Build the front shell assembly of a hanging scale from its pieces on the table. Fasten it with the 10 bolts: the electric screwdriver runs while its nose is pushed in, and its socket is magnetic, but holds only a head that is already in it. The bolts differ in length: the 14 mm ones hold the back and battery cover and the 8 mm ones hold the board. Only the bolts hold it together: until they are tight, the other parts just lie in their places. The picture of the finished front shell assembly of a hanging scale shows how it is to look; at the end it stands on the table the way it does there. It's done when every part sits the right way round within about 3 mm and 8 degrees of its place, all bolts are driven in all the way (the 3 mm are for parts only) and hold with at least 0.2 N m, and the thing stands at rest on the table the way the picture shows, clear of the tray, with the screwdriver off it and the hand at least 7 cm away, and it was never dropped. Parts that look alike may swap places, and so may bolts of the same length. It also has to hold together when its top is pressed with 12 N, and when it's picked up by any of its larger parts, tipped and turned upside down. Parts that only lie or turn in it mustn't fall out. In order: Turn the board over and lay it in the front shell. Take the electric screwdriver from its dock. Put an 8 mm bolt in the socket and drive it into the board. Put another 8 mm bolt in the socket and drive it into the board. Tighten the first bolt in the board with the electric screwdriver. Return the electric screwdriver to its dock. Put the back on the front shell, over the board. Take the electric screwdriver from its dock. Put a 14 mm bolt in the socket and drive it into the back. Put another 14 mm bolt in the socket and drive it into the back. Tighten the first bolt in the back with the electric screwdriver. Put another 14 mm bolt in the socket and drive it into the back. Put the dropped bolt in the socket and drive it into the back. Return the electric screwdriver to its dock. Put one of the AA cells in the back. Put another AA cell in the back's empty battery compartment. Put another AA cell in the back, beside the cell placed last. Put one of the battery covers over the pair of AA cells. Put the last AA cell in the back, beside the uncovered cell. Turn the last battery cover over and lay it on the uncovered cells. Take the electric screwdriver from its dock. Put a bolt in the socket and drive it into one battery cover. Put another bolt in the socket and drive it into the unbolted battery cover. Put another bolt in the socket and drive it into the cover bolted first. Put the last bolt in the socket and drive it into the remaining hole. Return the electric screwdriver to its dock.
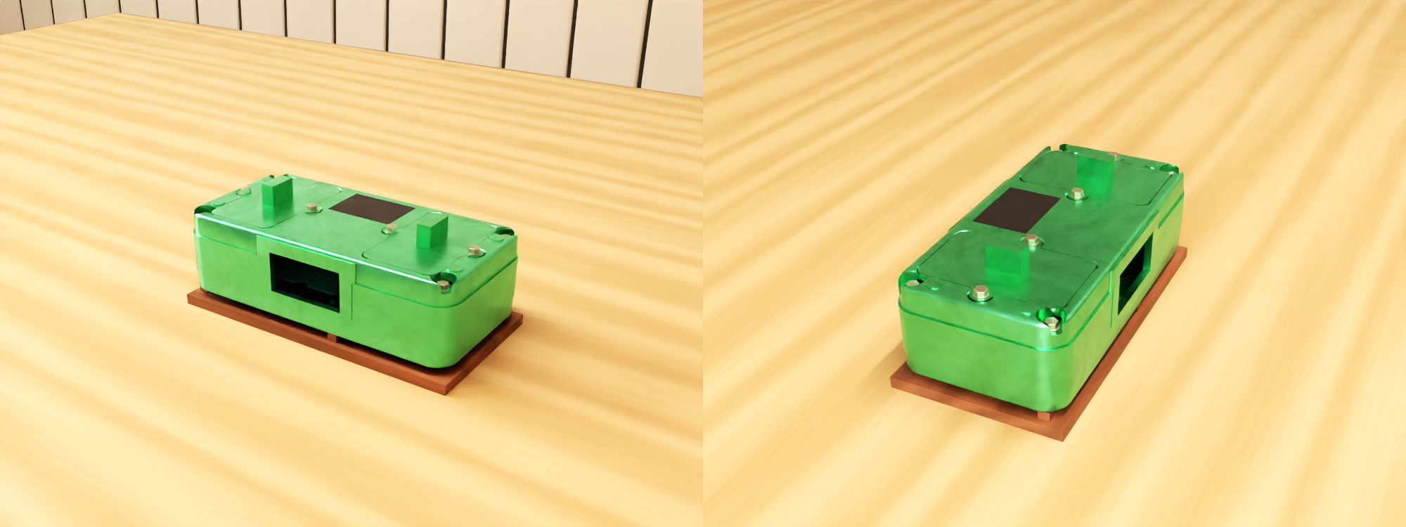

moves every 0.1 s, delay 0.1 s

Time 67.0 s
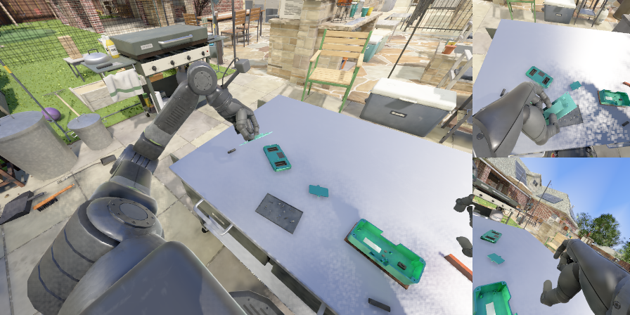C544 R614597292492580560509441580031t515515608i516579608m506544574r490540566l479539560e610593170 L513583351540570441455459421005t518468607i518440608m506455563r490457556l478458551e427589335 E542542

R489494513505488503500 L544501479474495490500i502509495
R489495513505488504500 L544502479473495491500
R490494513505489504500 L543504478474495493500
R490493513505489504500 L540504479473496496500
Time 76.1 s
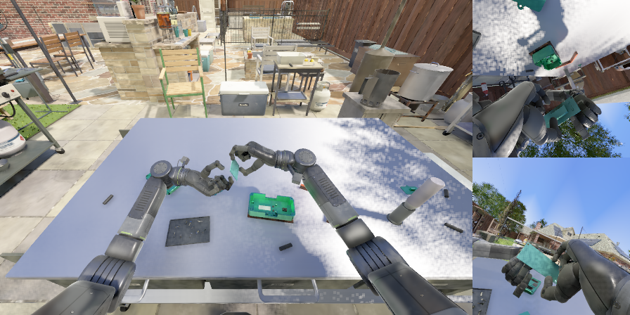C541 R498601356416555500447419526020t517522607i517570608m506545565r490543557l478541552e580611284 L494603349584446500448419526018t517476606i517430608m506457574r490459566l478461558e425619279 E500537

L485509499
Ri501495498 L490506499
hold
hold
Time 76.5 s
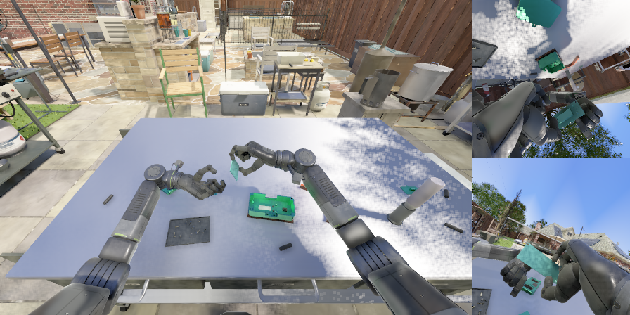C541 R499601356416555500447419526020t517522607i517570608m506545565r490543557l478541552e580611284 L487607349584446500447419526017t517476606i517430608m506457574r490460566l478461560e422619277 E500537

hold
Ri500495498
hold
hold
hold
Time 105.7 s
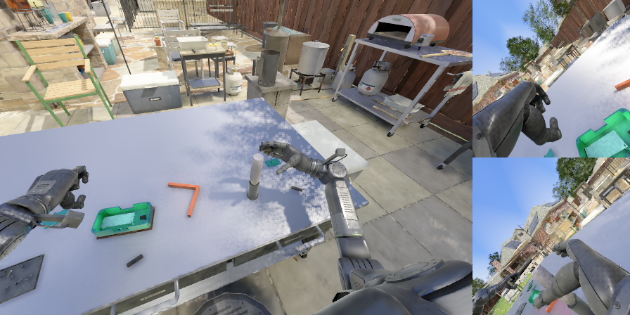C545 R525601356408493461463483591096t515488623i521606624m504606625r488607622l472605602e577627277 L391603318483588544513547413017t517476606i517430608m506457574r490460566l478461560e376594204 E477542

hold
hold
hold
hold
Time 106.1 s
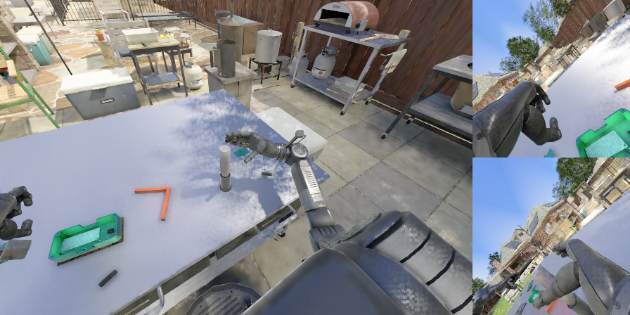C546 R505601359416493447449483584096t515488623i521606624m504606625r488607622l472605602e568627289 L379603300476588541527547416017t517476606i517430608m506457574r490460566l478461560e381594185 E468543

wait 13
R499499499
R495499497
R490500493
R482501488
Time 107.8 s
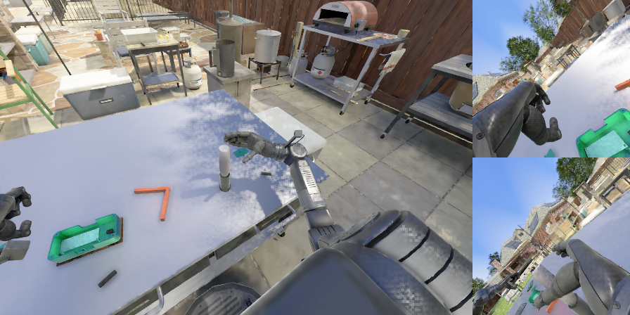C546 R503601358416493447449483584096t515488623i521606624m504606625r488607622l472605602e568627289 L379603300476588541527547416017t517476606i517430608m506457574r490460566l478461560e381594185 E468543

R475501483
R471500480
R470499480
R473499482
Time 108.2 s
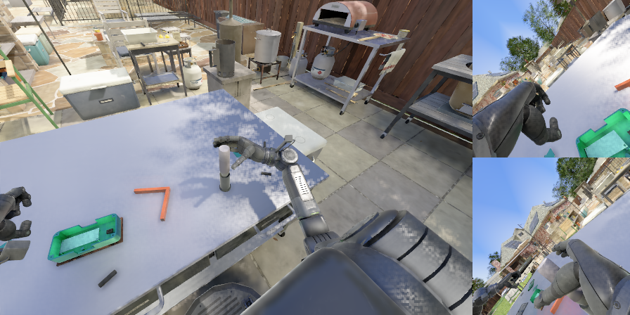C546 R495601352416493447448483584096t515488623i521606624m504606625r488607622l472605602e565629285 L379603300476588541527547416017t517476606i517430608m506457574r490460566l478461560e381594185 E468543

R477499485
R482499489
R486498492
R489499494
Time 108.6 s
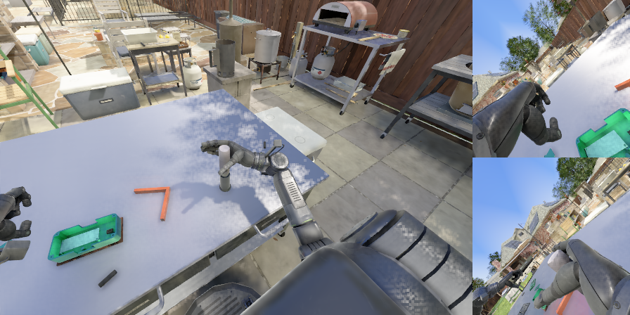C546 R485601346416493447448483584096t515488623i521606624m504606625r488607622l472605602e561631281 L379603300476588541527547416017t517476606i517430608m506457574r490460566l478461560e381594185 E468543

R492499495
R496500497
hold
hold
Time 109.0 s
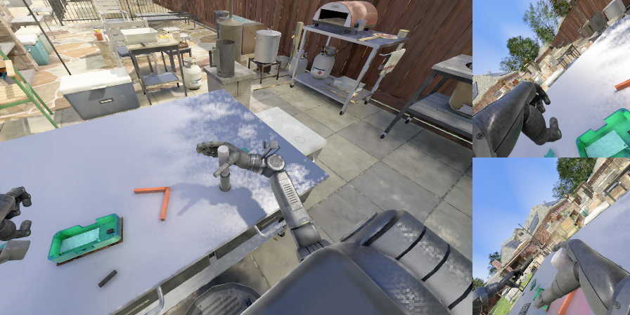C546 R481601344416493447449483584096t515488623i521606624m504606625r488607622l472605602e560632280 L379603300476588541527547416017t517476606i517430608m506457574r490460566l478461560e381594185 E468543

hold
R500499500
hold
Rt500501500i500496502
Rt505513503i500475503m500488501r500496501
Rt513540502i500444488m501460492r500474500l501486506
Rt515559492i499439457m501440464r502435475l504453503
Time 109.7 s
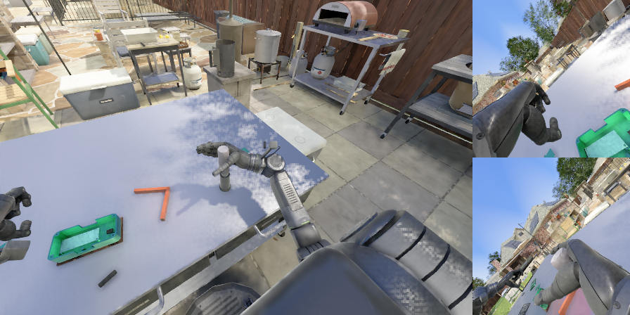C546 R481601344416493447448483584082t518496625i521588627m504598625r488604622l472604602e560632280 L379603300476588541527547416017t517476606i517430608m506457574r490460566l478461560e381594185 E468543

Rt513559479i499467440m501451444r503437448l507434477
Rt507533483i500494455r503464443l505452450
Rt503516488i500504479m500496475r501494463l501481453
Rt500510491i500504483m500500484r500502481l499501477
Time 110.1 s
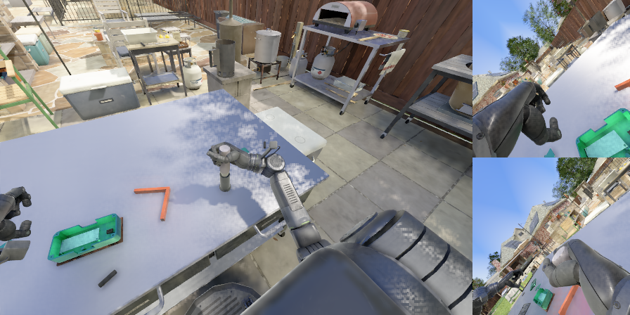C546 R481601344416493447448483584000t533555611i520539579m505540580r490536578l478536580e560632280 L379603300476588541527547416017t517476606i517430608m506457574r490460566l478461560e381594185 E468543

R501500501t500509491i501506483m500501483r500503481l500504478
R501500501500500500500t500509491i501505484m501502482r500504480
Rt501508493i501506484m501503481r499505479l499506475
Rt501508494i501507482m500503480r499507478l499508475
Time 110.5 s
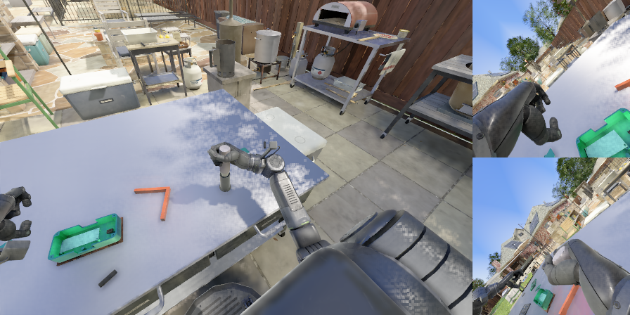C546 R481601344416492447449483584000t533560604i520538577m505539578r491534575l478534574e559632280 L379603300476588541527547416017t517476606i517430608m506457574r490460566l478461560e381594185 E468543

Rt501509494m500504479r499508477l500508474
Rt501510494i500507482m500505478r499509476l500507475
Rt500510494i500507481m500506478l500507474
Rt500511494m500506477r499509475
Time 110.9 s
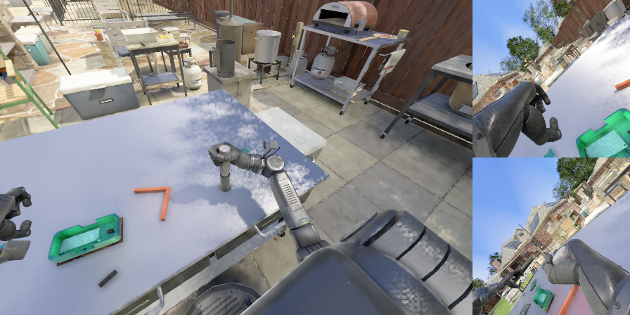C546 R481600344416492447449483584000t534561602i520538577m505538577r491533575l479533573e559632280 L379603300476588541527547416017t517476606i517430608m506457574r490460566l478461560e381594185 E468543

Ri500506480r499507476l500508473
Rt500512493m500506476r499507475l500508473
Ri500506479m500507478l499510472
Rt500511494m500507477l499510473
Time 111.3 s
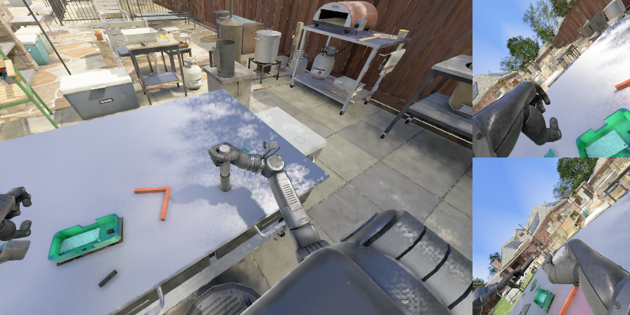C546 R481600344416492447449482584000t535561603i520537576m505537577r491532574l479531573e559632280 L379603300476588541527547416017t517476606i517430608m506457574r490460566l478461560e381594185 E468543

Rm500506475r500507474l499510472
Ri500507479m500506476
Rt499513493i500507478m500506474r500507473l499510471
Ri500506478m500507475l499510472
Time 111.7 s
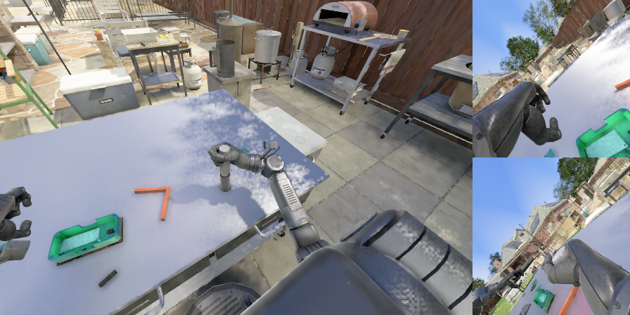C546 R481600344416492447449482584000t535561604i520536576m505537577r491532574l479531573e559632280 L379603300476588541527547416017t517476606i517430608m506457574r490460566l478461560e381594185 E468543

Rt499513492m500507474r499508473
Rm500507475
Ri500507477r499508474
hold
hold
Rt498513491
Ri500507476
hold
hold
Rt499512493
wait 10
Rl499510472
Rt499512493l499510473
Rl499510472
Rl499510473
Rl499510472
Rl499510473
Rl499510472
Rl499510473
Rl498510472
Rl498510473
Ri501507476l498510472
Rl499510473
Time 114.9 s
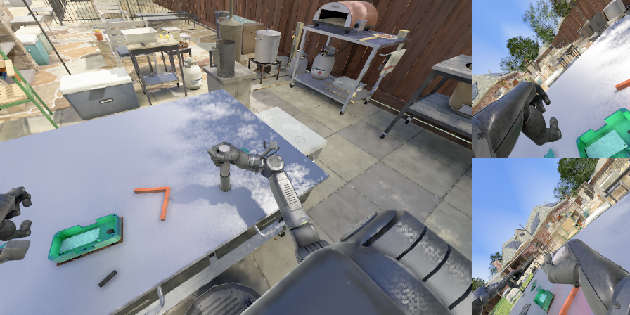C546 R481600344416492447449482584000t535560605i520535576m505536576r491531573l479530572e559632280 L379603300476588541527547416017t517476606i517430608m506457574r490460566l478461560e381594185 E468543

Rl499510472
Rt498512492m500507474l499511473
Ri500507476m500508475
hold
